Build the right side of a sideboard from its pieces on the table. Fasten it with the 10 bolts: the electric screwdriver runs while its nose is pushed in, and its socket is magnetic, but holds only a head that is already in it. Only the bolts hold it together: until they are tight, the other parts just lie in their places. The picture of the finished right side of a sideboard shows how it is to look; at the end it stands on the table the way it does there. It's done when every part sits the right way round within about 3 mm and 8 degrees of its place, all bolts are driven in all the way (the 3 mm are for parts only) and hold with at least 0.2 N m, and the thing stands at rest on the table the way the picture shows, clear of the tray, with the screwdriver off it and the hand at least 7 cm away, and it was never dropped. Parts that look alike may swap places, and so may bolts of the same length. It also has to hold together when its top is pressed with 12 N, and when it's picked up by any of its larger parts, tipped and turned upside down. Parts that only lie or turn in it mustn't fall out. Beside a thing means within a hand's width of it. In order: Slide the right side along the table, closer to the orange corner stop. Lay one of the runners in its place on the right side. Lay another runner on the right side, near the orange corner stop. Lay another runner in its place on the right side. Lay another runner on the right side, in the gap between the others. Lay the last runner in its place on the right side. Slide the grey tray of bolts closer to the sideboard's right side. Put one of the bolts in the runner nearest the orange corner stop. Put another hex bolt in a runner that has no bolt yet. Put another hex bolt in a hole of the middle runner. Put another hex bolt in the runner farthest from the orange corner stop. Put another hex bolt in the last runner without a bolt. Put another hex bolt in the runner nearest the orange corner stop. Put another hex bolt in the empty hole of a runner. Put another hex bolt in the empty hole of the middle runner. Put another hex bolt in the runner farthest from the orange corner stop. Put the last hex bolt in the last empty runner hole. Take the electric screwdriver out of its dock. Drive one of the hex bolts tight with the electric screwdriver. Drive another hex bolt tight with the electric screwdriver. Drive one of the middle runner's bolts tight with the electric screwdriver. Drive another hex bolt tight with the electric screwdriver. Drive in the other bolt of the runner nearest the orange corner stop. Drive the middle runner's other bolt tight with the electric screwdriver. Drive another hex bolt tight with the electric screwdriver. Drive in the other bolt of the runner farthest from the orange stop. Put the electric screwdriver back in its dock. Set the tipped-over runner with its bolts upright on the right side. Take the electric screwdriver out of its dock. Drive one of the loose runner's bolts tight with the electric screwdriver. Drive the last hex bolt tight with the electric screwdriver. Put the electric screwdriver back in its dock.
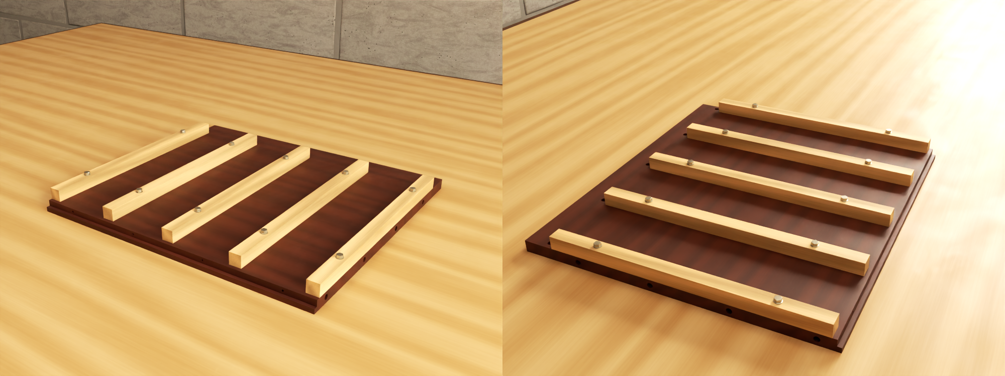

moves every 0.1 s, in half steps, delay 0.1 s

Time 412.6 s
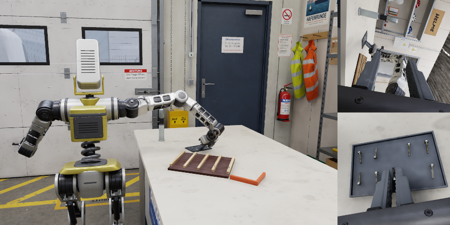C511 R551638670460571558582500557008e518556652 L362588692598500522500400500040e300624618

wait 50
R500502500
R500496500
R500488500
R500476497498500499500e495480506
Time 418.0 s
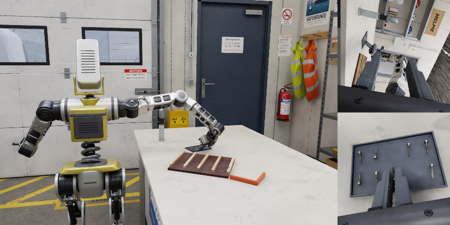C511 R552637670460571558582500557006e518556653 L362588692598500522500400500040e300624618

R499466492496502499500
R498462480490502497500
R498462468485504493500
R495464452478504490500
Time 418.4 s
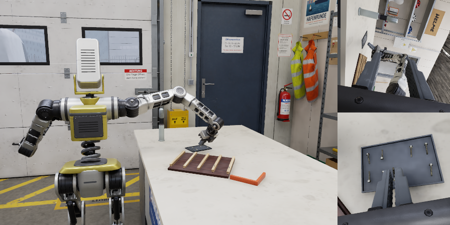C511 R551630667463575555583501555006e515550656 L362588692598500522500400500040e301624618

R492470440470506489500
R493474435467506486500
R494476431467506486500
R494476431467508486500
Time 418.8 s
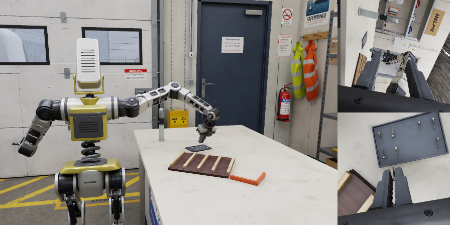C511 R550623654473588538586504551006e509544664 L362588692598500522500400500040e301624618

R494478431467508486500
R494484431467506486500e475496524
R494488428466506488500
R494488428464508487500
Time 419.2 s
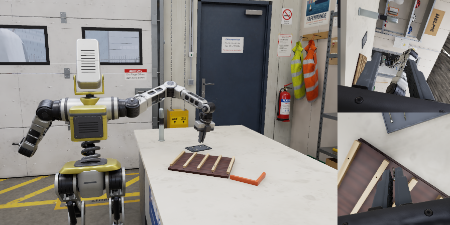C511 R548619638485597516590507544006e503543670 L362588692598500522500400500040e301624618

R495490429466508485500
R494494431467506486500
R494498431467506486500
R494500428466508485500
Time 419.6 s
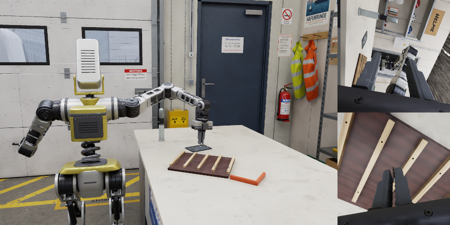C511 R547617622495599491593508537006e499546675 L362588692598500522500400500040e300624618

R493502430466508485500
R493506430467508486500
R493508430467508486500e495524509
R493510430466508485500
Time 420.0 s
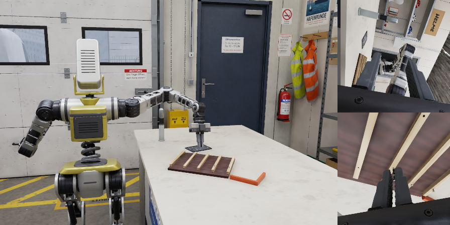C511 R546618608504595469595506530006e497552679 L362588692598500522500400500040e300624618

R493512435467506486500
R495518442472506487500
R495524452478506490500
R495528465484504492500
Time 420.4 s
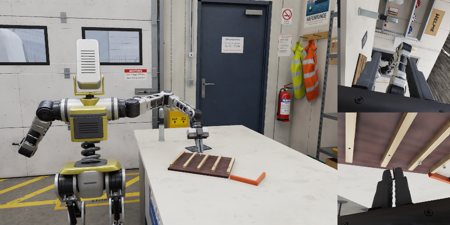C511 R544621592511583445597502523006e497558680 L362588692598500522500400500040e300624618

R496528479490502497500
R499522492496500499500
R500516500
R499510502
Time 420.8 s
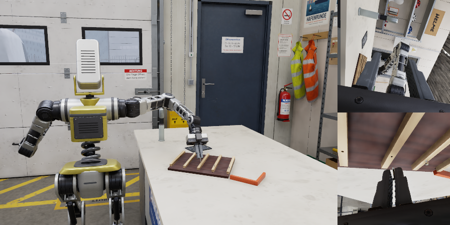C511 R544627588513578439598501522006e498562679 L362588692598500522500400500040e300624618

R500504500
hold
hold
hold
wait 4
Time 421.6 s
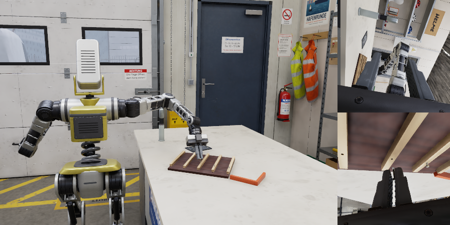C511 R543628588513578439598501522006e499562679 L362588692598500522500400500040e300624618

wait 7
R499502502
R499506502
R502508501
R502510501
R500510500
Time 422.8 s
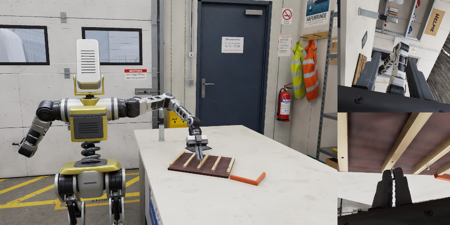C511 R544629589513579439597501522006e499563679 L362588692598500522500400500040e300624618

R500510500
R500508503
R502504501
R502504501
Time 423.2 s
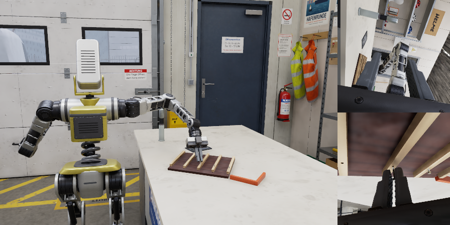C511 R543631589513579439598501522006e499563679 L362588692598500522500400500040e300624618

R500504500
hold
R500502500
R500504500
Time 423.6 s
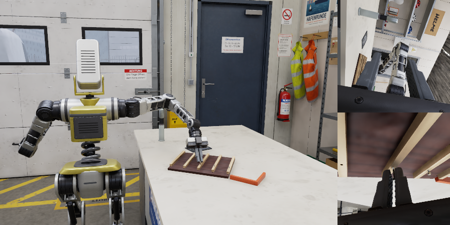C511 R544631589513578439598501522006e499563679 L362588692598500522500400500040e300624618

R499504502
R500504500
hold
R500502500
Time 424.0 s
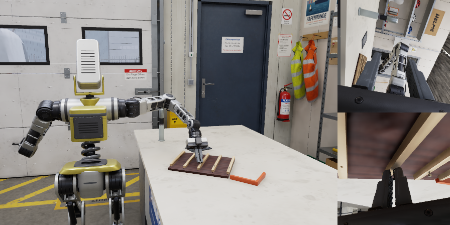C511 R544632589513578439598501522006e499564679 L362588692598500522500400500040e300624618

hold
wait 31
R500500500500500500514
R500500500500500500507
hold
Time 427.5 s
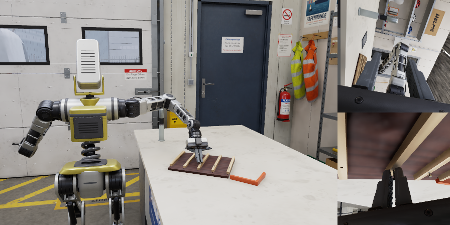C511 R543633589513579439598501522008e499564679 L362588692598500522500400500040e300624618

hold
hold
hold
hold
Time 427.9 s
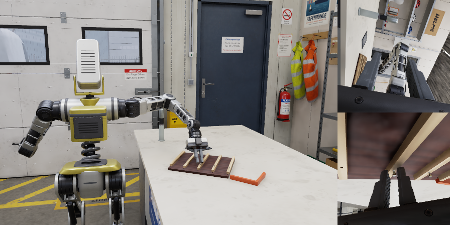C511 R543633589513579439598501522013e499564679 L362588692598500522500400500040e300624618

R500496500
R500488500
R499474502
R501464506502500501500
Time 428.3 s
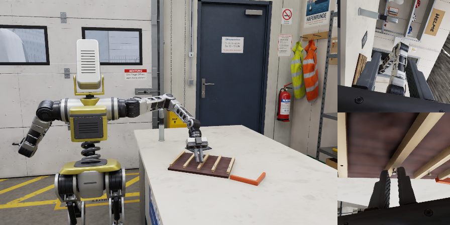C511 R543632589513579439598501522013e499563679 L362588692598500522500400500040e300624618

R500458516507500503500
R499456530515498504505e489470507
R498462547521498506500
R499472558526496509500
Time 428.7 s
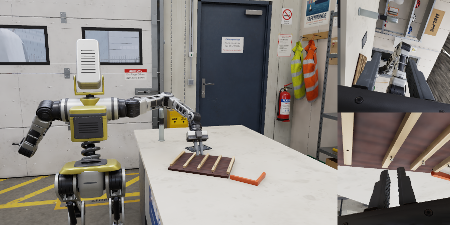C511 R543622593512582444597502523013e497559681 L362588692598500522500400500040e301624618

R501480568531496512500
R500482572534496512505
R498486576536496513500
R495488576536494513500
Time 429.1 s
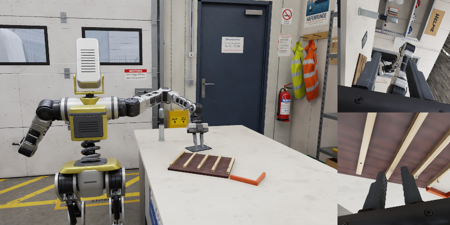C511 R543617608506593465596504526023e494552681 L362588692598500522500400500040e301623618

R495490576534494512500e496460489
R497492577534496512500
R497496577536496513500
R498500576534496512504
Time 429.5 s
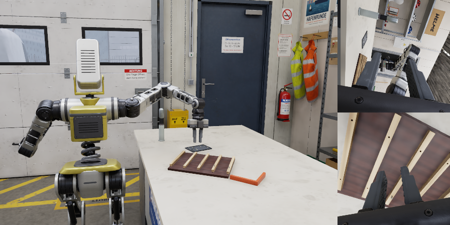C511 R542614625498600491595505531023e494544679 L362588692598500522500400500040e301624618

R498504576534496512500
R497506577536496513500
R496508574536496513500
R498510576535496511500
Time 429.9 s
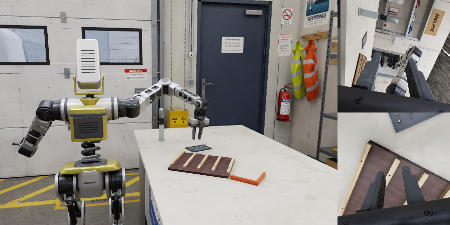C511 R542615642488598517593505536027e495539676 L362588692598500522500400500040e300624618

R498514576535496511500
R496516574534496512505
R496518574534494512500e527494470
R498522573534494512500
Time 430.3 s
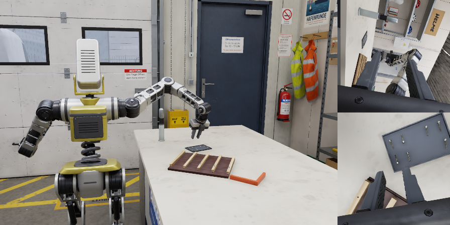C511 R541618659478588541591504540027e499537671 L362588692598500522500400500040e300624618

R500528564531496510500
R498532553526498509500
R498534537519498505500
R500532523510500503500
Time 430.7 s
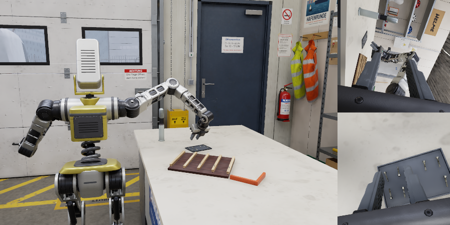C511 R541624673470574560590501544032e506539665 L362588692598500522500400500040e301624618

R501526511504500501500
R502520501
hold
hold
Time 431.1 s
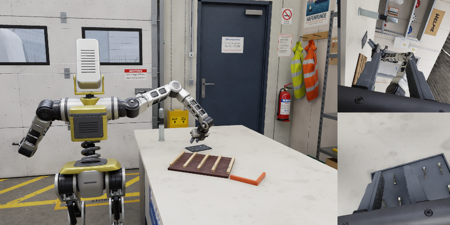C511 R541630676468571563589500545032e509543663 L362588692598500522500400500040e301624618

R500500500
hold
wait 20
R498504499500500500483
R498510499
